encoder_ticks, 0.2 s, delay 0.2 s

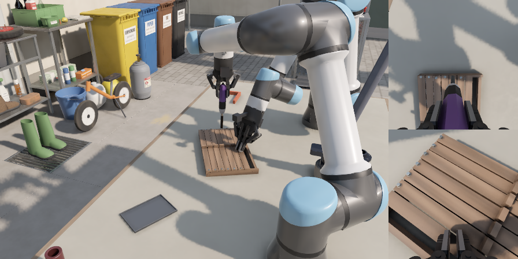R joints 35 12 142 178 80 -23, 323 -17 813, 22 38 -90, 87 -50 0, 9. L joints 45 29 76 106 90 161, 447 -164 956, 0 -2 -100, -90 -44 0, 28. Camera 72 1046 1454, 34 -82 -47, -93 -38 -2
2448,2180,3667,4076,2953,1791,9,2563,2377,2912,3251,3067,3885,28

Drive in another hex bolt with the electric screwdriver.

2450,2198,3668,4090,2954,1792,10,2566,2376,2917,3259,3075,3887,18
